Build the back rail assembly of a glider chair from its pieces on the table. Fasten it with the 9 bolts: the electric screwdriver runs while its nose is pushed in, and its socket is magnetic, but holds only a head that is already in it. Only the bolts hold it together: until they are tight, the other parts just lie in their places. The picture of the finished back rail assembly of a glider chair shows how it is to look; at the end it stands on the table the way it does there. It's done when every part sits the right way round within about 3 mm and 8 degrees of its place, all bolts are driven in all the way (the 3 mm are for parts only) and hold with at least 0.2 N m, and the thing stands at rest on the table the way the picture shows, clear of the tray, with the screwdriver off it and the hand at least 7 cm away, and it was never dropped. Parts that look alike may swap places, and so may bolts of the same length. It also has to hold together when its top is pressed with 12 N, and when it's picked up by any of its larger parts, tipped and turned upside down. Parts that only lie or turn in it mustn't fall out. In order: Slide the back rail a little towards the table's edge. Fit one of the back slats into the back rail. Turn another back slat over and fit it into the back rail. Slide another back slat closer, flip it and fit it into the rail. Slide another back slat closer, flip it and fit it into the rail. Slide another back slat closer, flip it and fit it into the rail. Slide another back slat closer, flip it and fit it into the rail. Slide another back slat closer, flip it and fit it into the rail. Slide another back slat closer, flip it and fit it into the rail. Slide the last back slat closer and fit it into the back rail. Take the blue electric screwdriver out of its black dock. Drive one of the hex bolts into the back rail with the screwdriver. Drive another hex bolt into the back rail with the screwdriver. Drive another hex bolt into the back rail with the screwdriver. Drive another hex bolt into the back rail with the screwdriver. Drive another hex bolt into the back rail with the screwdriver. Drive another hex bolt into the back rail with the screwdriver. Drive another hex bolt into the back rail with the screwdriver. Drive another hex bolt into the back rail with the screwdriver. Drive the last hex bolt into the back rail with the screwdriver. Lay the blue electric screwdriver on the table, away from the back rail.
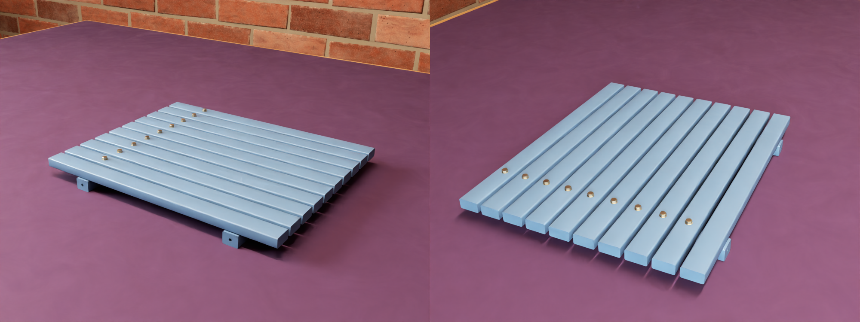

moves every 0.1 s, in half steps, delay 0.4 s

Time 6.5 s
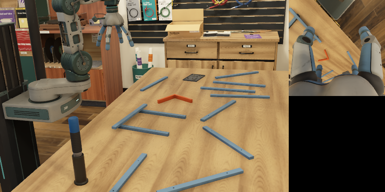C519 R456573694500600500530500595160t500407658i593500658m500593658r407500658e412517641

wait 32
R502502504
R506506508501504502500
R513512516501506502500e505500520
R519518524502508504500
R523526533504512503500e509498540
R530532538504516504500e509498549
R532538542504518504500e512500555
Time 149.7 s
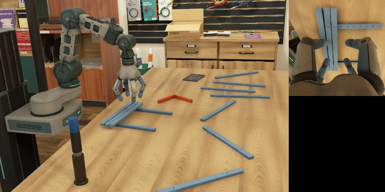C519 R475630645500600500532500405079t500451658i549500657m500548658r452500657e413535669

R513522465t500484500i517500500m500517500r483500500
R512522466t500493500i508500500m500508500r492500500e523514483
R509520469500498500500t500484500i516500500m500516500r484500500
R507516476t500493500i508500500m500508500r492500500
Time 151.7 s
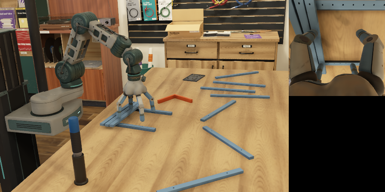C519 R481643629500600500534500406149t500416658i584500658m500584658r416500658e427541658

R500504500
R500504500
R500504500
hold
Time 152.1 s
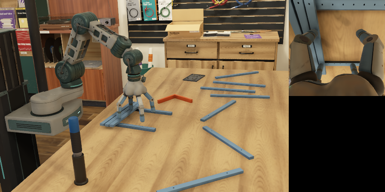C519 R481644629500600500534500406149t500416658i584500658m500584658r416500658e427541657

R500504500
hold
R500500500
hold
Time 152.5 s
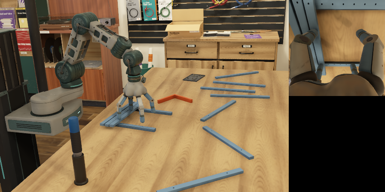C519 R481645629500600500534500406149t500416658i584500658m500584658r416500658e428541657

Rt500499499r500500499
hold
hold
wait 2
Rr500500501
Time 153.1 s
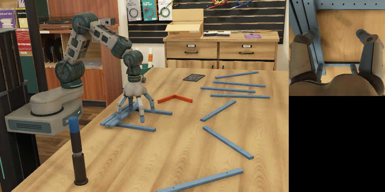C519 R481645629499600500534500406150t500416657i584500658m500584658r416500657e428541657

R500502500
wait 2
R500502500
R499502501
R500502503
R500502503
hold
R499502501r502500501
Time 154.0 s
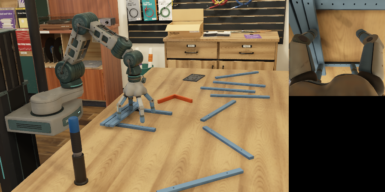C519 R481645629499600500534500406150t500415657i584500658m500584658r415500657e428541657

Rt500501501
R499502501
Rr502500500
R500502500
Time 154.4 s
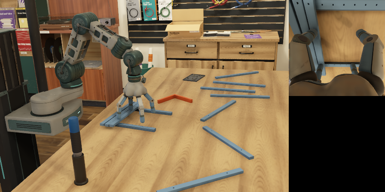C519 R481645629499600500534500406150t500415657i584500658m500584658r415500657e428541658

R503502500
Rr502500500
hold
hold
R499500499r500500501
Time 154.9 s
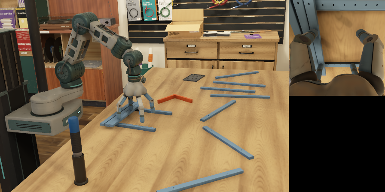C519 R481645629499600500534500406149t500416658i584500658m500584658r415500657e428541658

R499496501
R499490501r499500500
R500486500
R499484501t500504500i496500500m500496500r504500500
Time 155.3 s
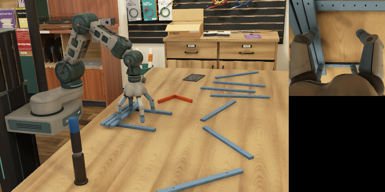C519 R481645629499600500534500406149t500416658i584500658m500584658r417500657e428541657

R497482511r504500500
R493480521t500511500i489500500m500489500r511500500
R490478530t500510500i489500500m500490500r511500500
R486476534t500504500i493500501m500493501r508500501
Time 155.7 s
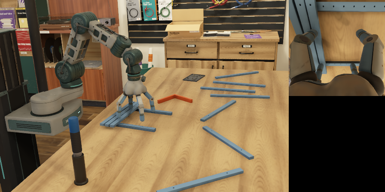C519 R481643629500600500534500406149t500416658i584500658m500584658r416500658e427541658

R486474537t500514501i477500501m500478501r523500501
R487474535t500517500i473500499m500473499r527500499
R488474537500500500500t500526498i461500495m500461495r539500495
R487474538t500525495i468500492m500467492r532500492
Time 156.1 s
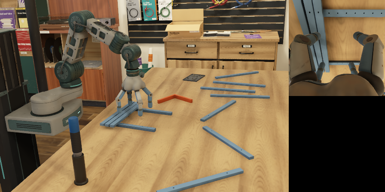C519 R480639634500600500534500406128t500427658i574500658m500574658r426500658e423539661

R487474535t500531491i464500486m500463486r536500486
R487476532t500525493i475500490m500474490r525500490
R490480527t500497503i513500505m500513505r486500505
R491484523t500489507i520500510m500521510r479500510
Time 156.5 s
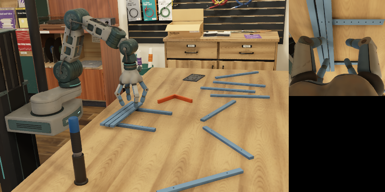C519 R477633642500600500534500406076t500448657i543500657m500543657r458500657e417537666

R494490514t500488506i521500509
R496492510t500498501i508500503m500508503r492500503
R497494508t500501500
R497496506
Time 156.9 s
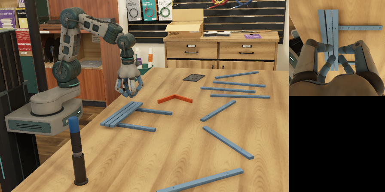C519 R474628649500600500534500406037t500468654i524500652m500524652r476500651e412535670

hold
hold
R500500500
hold
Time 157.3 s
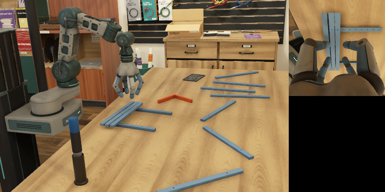C519 R473627651500600500534500406058t500461657i538500657m500538657r461500657e409535671

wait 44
R509500494501502499500
R521502487504504496500t500499500m500501500
R537502478506506494500
R548504469509508492500
R564504462511508489500
R575506454513510487500i502500500m500501500r499500500
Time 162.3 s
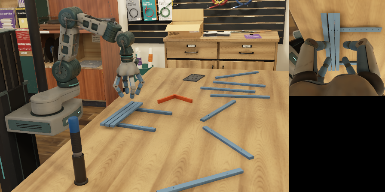C519 R474627650501600500533500406057t500462657i538500657m500538657r461500657e410535671

R582506447514512486500
R587506446516514485500i501500500
R590506446517514483500
R590506446519514485500t500499500i501500500m500501500r499500500
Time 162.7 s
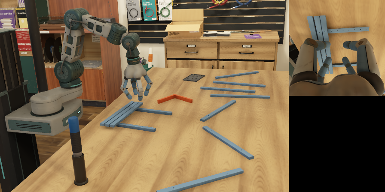C519 R486627644507600507528504404059t500461657i538500657m500539657r461500657e417536665

R588506444519514485500e561538423
R588508444519514485500r499500500
R587508446519512485500t500499500
R588508444520512486500
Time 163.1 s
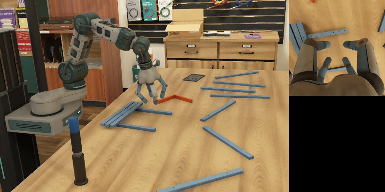C519 R505629633518597516519513403060t500461657i540500657m500540657r460500657e431540652

R590508446520512486500
R591508450520512486500t500499500i501500500m500501500r499500500
R588510464520510486500
R581514479518508487500
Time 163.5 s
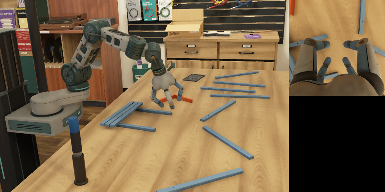C519 R523630622528592526512523403062t500460657i541500657m500540658r460500657e444548636

R574516501516506487500
R566516519513504487500
R561518533511502489500
R555520541507502490500
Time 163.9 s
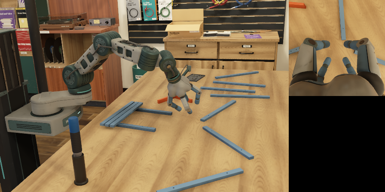C519 R542632613538586535506536407064t500459657i541500657m500541658r459500657e456559617

R546518539506502492500
R538514538506500492500
R531512529506500494500
R524510521504500496500
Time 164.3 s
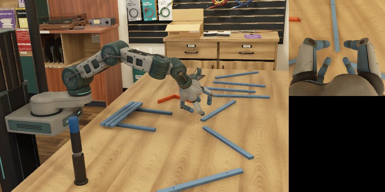C519 R556636618544580541507543410064t500458657i541500657m500541658r459500657e464568610

R517506514
R513504510501502496500
R508502509
R506502506501500499500
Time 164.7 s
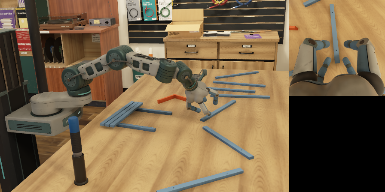C519 R563639625547576544509546412064t500458657i541500657m500541658r459500657e469574612

hold
R501500499
hold
hold
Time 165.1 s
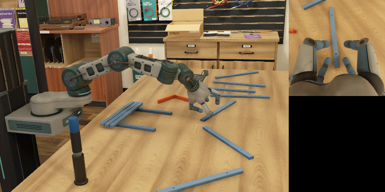C519 R566639627549575545509547412064t500458657i541500657m500541658r459500657e470575613

hold
hold
hold
hold
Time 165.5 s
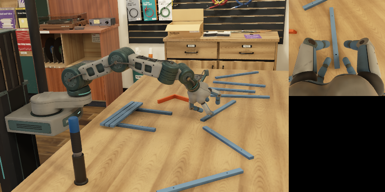C519 R566640627549575545509547412064t500458657i541500657m500541658r459500657e471576612

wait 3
R499502499
R494510497e499504507
R490518496
R492522497
R494522494
R499520499
R499518501t500505500i495500500m500495500r505500500
R497514497
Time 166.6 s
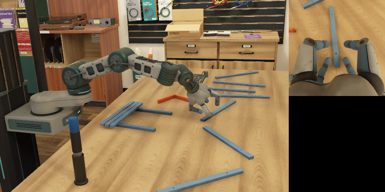C519 R565641627549575545509547412064t500458657i541500657m500541658r459500657e470577613

R494508494t500511500i489500500m500489500r511500500
R494508494t500502499i496500499m500496499r504500499
R494510494t500506499i492500498m500491498r508500498
R496510496t500508497i488500496m500488496r512500496
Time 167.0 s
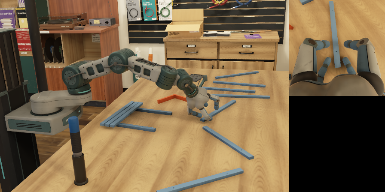C519 R564646626549575545509547412063t500459657i541500657m500541658r459500657e470578613

R496508496m500489497
Rt500506498
Rt500503499i495500499m500494498r506500498
Rt500502500m500494498
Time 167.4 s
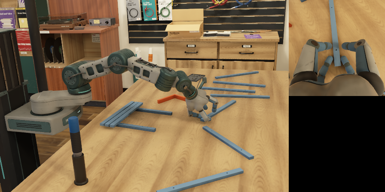C519 R563647625549575545509547412046t500466657i533500657m500531656r468500656e470578613

hold
hold
hold
Rt500502499i497500499m500491497r509500497
